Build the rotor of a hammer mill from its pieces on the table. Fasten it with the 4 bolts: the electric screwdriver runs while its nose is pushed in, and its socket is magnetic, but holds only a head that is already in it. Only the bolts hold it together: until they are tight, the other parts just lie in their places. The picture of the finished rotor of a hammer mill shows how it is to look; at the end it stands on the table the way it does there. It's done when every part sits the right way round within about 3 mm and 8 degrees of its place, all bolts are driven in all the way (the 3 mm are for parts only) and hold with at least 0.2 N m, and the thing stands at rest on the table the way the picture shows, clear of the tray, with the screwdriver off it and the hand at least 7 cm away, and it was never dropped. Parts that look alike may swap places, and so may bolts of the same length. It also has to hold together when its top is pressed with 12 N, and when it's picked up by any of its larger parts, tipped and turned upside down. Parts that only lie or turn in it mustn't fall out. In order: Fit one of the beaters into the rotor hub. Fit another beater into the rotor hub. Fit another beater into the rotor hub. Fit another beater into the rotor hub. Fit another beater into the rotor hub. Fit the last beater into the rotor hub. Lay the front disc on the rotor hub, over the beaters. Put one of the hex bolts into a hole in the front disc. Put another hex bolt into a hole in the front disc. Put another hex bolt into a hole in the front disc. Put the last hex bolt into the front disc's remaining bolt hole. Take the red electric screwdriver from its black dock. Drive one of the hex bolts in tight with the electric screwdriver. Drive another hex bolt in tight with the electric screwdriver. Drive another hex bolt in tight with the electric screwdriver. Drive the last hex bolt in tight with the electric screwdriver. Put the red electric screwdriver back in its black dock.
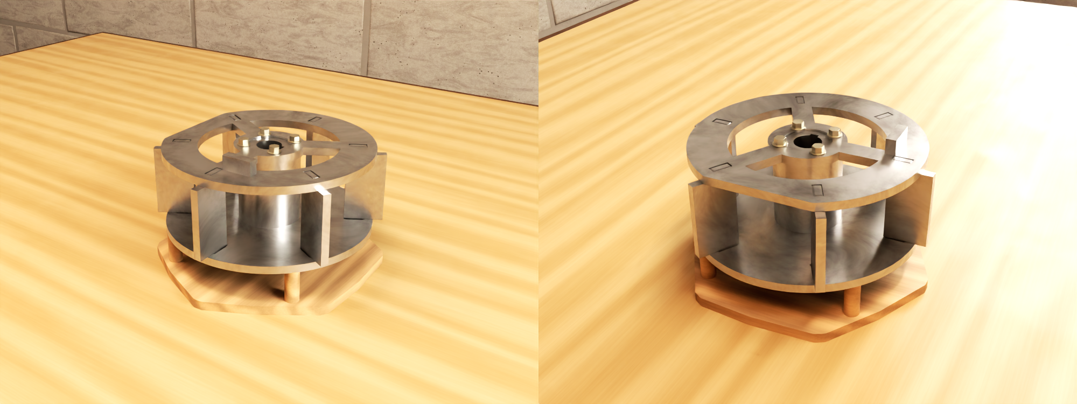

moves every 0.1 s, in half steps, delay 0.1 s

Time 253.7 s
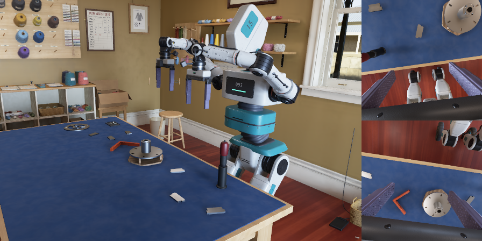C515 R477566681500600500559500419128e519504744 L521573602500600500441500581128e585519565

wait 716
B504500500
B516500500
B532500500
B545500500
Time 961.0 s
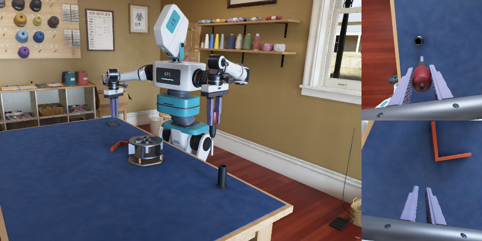C515 R397615699501600500450500413017e373565769 L533584563501600499427500432037e577536621

L420492565
L420496565
L422498564
L424496564e475484494
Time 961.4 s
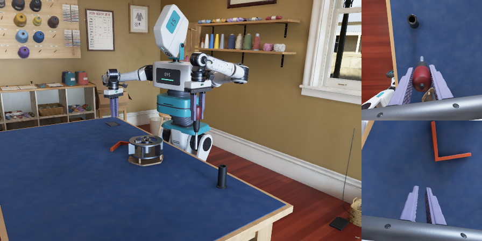C515 R397615699501600500450500413017e373565769 L516583577501600499427500432037e573534620

L424494564
L424492566
L422494564
L421496562
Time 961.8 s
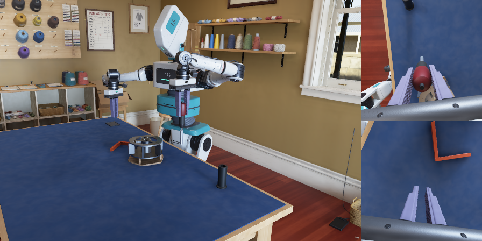C515 R397615699501600500450500413017e373566769 L499582591501600500427500432037e565531618

L421494562e446476493
L422492564
L424492564
L424496562
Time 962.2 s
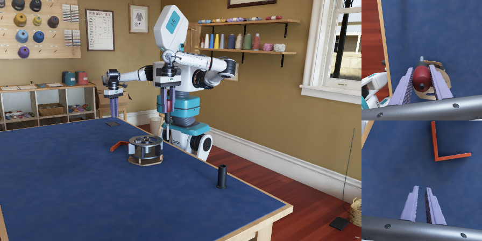C515 R397615699501600500450500413017e373566768 L481581605501600500427501432037e552526616

L427496559e435478501
L433500560
L443508551
L459516538
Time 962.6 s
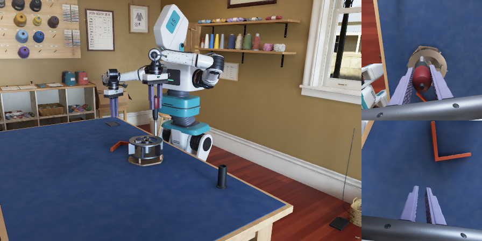C515 R397615699501600500450500413017e373565769 L466581618501600500427501432037e539523617

L474514522
L488512508
L498510502
hold
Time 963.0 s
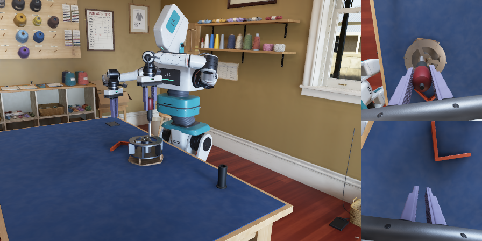C515 R397615699501600500450500413017e373565769 L461585622501600500427500432037e535524617

hold
hold
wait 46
L498500500
L498502502
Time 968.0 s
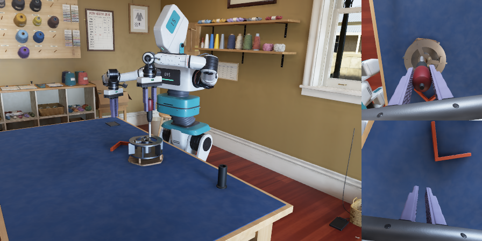C515 R397615699501600500450500413017e373565769 L461585622501600500427500432037e535524617

L498506502
L500508500
L500506500
L500506502
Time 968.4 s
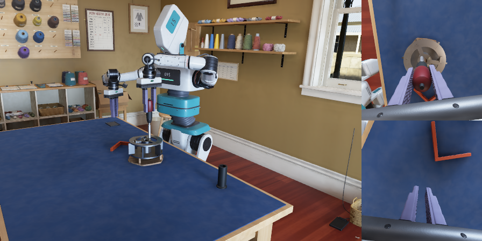C515 R397615699501600500450500413017e373565769 L461587622501600500427500432037e535524616

L502506502
L502506502
L502510500
L500512500
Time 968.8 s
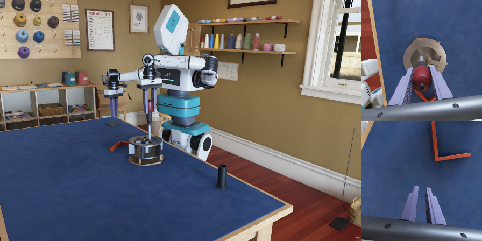C515 R397615699501600500450500413017e373565769 L461588623500600500427500432037e535525616

L500512500
L500514502
L500516500
L500516500
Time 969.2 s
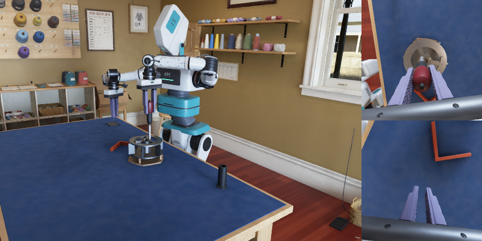C515 R397615699501600500450500413017e373565769 L461589623501600499427500432037e535525616

hold
L500510500
hold
hold
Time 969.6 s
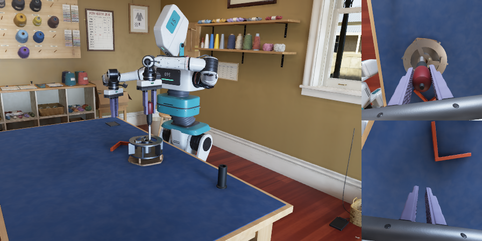C515 R397615699501600500450500413017e373565769 L461590623501600499427500432037e535526616

hold
hold
L500510500
hold
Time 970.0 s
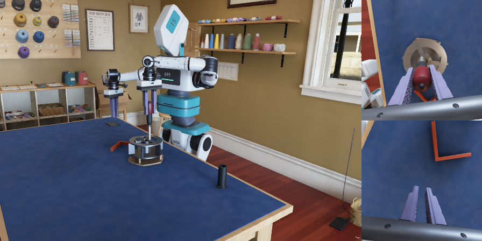C515 R397615699501600500450500413017e373565769 L461590623501600499427500432037e535526616

L500510500
hold
L500510500
hold
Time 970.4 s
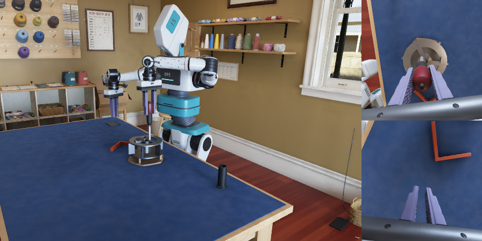C515 R397615699501600500450500413017e373565769 L461590623501600499427500432037e535526616

L500510500
L500512500
hold
hold
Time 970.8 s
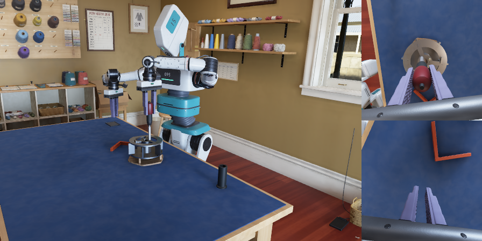C515 R397615699501600500450500413017e373565769 L461590623501600499427500432037e535526616

L500510500
Le502498500
L500512502
hold
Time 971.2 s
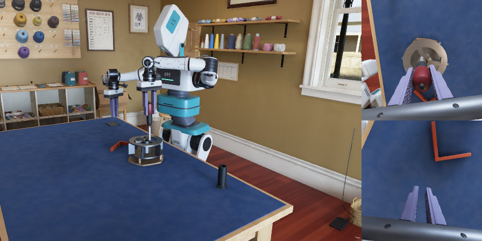C515 R397615699501600500450500413017e373565769 L461591623501600500427500432037e535526616

hold
L500510500
hold
L500510500
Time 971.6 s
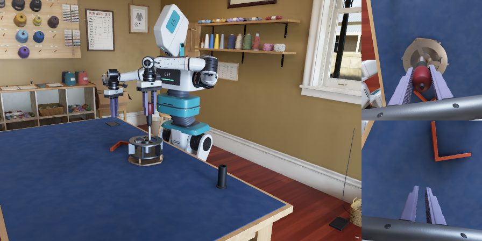C515 R397615699501600500450500413017e373565769 L461591623501600499427500432037e535525616

hold
L500512500
hold
L500512500
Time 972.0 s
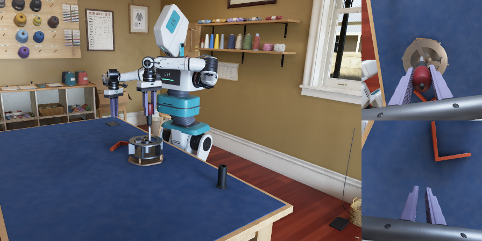C515 R397615699501600500450500413017e373565769 L461591623501600499427500432037e535526616

hold
hold
hold
hold
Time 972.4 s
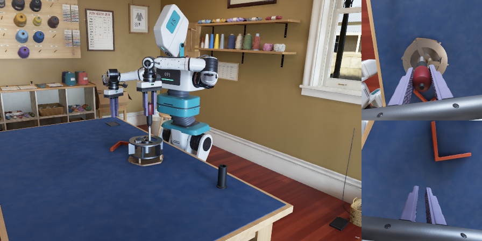C515 R397615699501600500450500413017e373565769 L461591623501600499427500432037e535526616

hold
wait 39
L500508500
L502500502
L502488502
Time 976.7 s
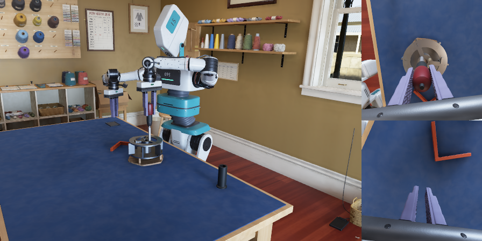C515 R397615699501600500450500413017e373565769 L461591623501600499427500432037e535525616

L500478500
L498466502
L493464505
L483474507
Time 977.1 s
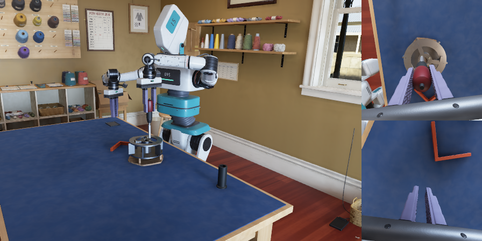C515 R397615699501600500450500413017e373565769 L460585623501600500427501432037e534523617

L462486510
L453496516
L461502514
L476504508
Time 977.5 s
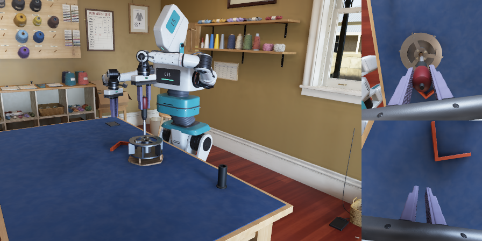C515 R397615699501600500450500413017e373565769 L452584626501600500427501432037e526522619

hold
hold
L500498500
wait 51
L500502500e502494502
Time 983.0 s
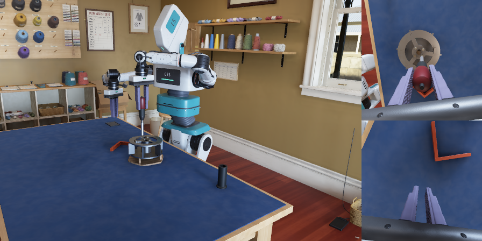C515 R397615699501600500450500413017e373565769 L450584626501600500427500432037e525523619

L500508500
L500510500
L500508498
L500508498
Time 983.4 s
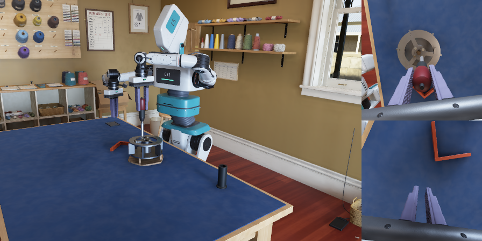C515 R397615699501600500450500413017e373565769 L450586626501600500427500432037e525523619

L500508500
L500506500
L500506500
L500508502
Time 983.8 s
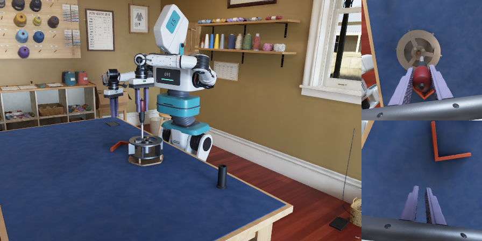C515 R397615699501600500450500413017e373565769 L450588626501600500427500432037e525523618

L500512502
L500514502
L500514500
L498514498
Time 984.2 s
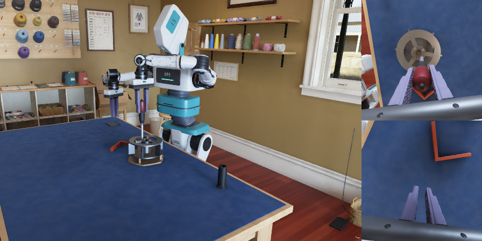C515 R397615699501600500450500413017e373565769 L450589626501600499427500432036e525524618

L498516500
L500514500
hold
hold
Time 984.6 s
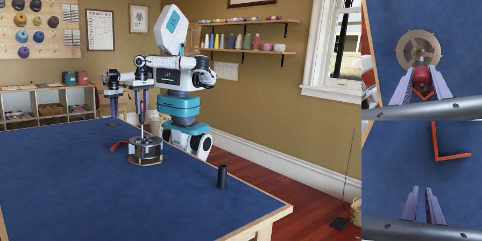C515 R397615699501600500450500413017e373565769 L450590626501600499427500432037e524524618

L500510498
hold
L500510500
L500512500
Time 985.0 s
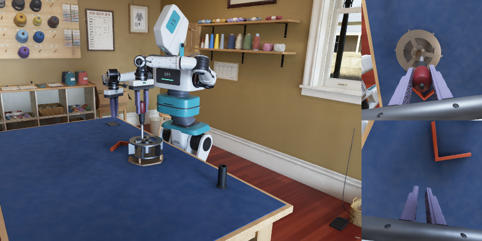C515 R397615699501600500450500413017e373565769 L450590626501600500427500432037e525524618

hold
hold
L500512500
hold
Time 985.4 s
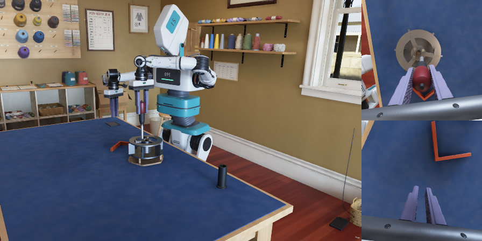C515 R397615699501600500450500413017e373565769 L450590626501600500427500432037e525525618

hold
hold
hold
L500512500
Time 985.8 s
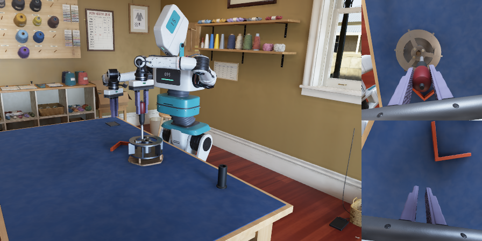C515 R397615699501600500450500413017e373565769 L450590626501600500427500432037e525525618

L500512502
hold
hold
L500512500
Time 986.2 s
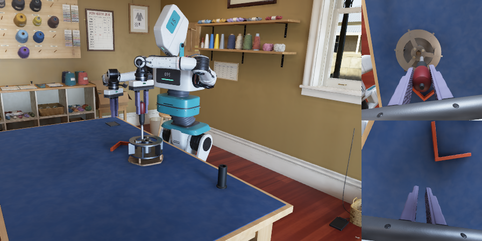C515 R397615699501600500450500413017e373565769 L450591626501600499427500432037e524525618

hold
hold
L500512500
hold
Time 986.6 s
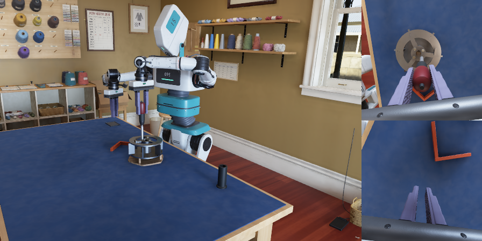C515 R397615699501600500450500413017e373565769 L450591626501600499427500432037e524525618

L500512500
hold
L500512500
hold
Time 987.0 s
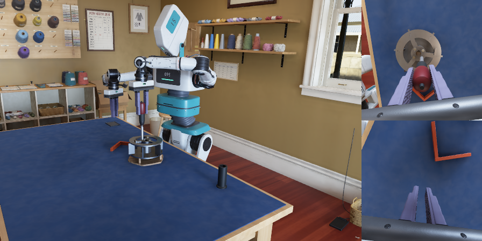C515 R397615699501600500450500413017e373565769 L450591626501600499427500432037e525525618

L500512502
hold
hold
hold
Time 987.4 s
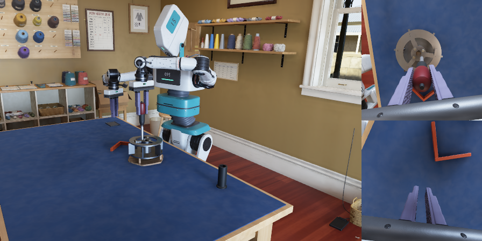C515 R397615699501600500450500413017e373565769 L450591626501600499427500431037e525525618

hold
hold
hold
L500506500
L500498500
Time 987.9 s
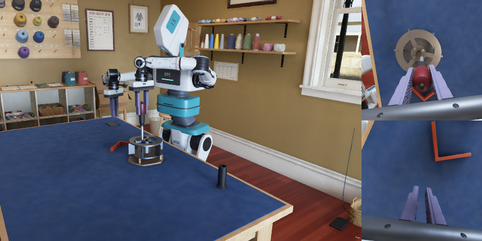C515 R397615699501600500450500413017e373565769 L450591626501600499427500432037e524525618

L500486500
L500476500
L502466502
L505466505
